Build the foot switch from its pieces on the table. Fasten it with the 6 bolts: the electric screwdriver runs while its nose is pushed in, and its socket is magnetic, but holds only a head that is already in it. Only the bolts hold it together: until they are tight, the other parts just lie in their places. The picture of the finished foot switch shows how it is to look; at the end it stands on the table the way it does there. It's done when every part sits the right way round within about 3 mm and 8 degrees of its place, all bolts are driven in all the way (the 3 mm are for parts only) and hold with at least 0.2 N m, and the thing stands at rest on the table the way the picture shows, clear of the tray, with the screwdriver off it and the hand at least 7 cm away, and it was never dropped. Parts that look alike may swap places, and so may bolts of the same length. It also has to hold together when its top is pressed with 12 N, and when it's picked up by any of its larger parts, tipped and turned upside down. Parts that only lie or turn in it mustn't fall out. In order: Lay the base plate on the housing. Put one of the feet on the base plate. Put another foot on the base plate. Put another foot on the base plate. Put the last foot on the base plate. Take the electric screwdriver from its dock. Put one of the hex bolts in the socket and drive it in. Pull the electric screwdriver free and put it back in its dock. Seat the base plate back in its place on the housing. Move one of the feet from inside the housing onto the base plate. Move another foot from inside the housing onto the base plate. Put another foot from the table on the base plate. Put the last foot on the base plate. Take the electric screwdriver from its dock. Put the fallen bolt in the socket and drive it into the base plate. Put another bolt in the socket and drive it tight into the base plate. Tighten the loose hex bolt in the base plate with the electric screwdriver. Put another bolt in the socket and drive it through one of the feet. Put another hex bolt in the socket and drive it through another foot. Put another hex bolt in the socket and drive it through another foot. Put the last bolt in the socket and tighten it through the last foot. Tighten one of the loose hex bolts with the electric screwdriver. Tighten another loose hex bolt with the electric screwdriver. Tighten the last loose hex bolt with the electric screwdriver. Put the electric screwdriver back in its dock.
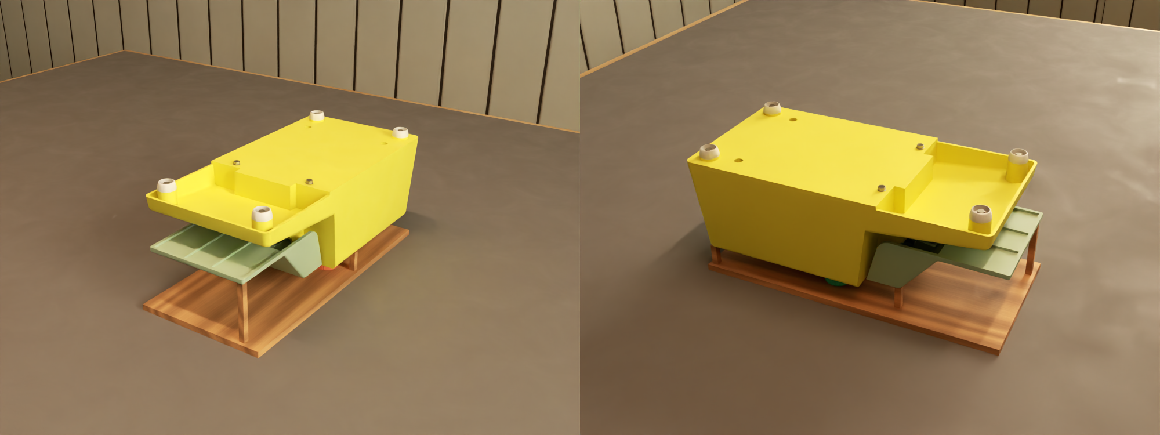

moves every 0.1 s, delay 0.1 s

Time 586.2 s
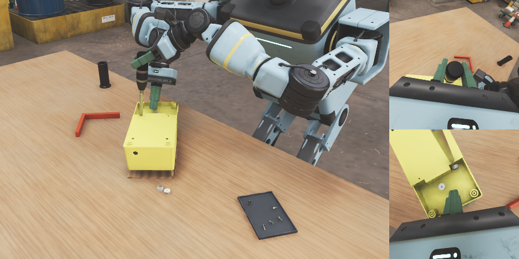C530 R469639519486588454404499528000e450586617 L460594503415551511512498599032e565593454

L499502500502501499500
hold
hold
hold
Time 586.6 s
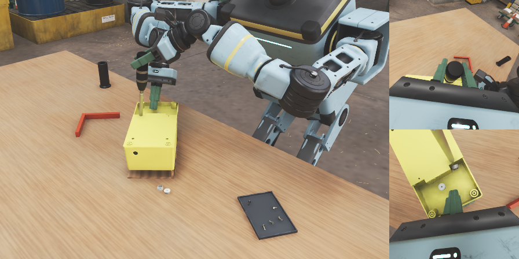C530 R469639519486588454404499528000e450586617 L460594502415551512512497599033e565594453

hold
hold
hold
hold
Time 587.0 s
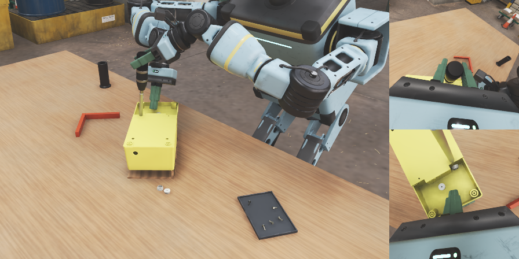C530 R469639519486588454404499528000e450586617 L460594502415551512512497599032e565594453

hold
hold
hold
hold
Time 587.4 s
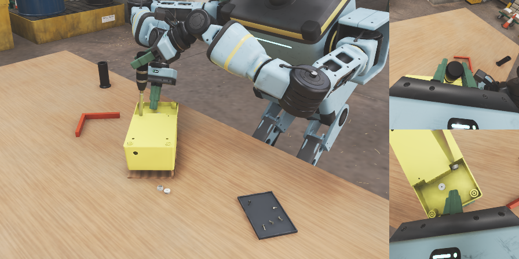C530 R469639519486588454404499528000e450586617 L460594502415551512512497599032e565594453

hold
hold
hold
hold
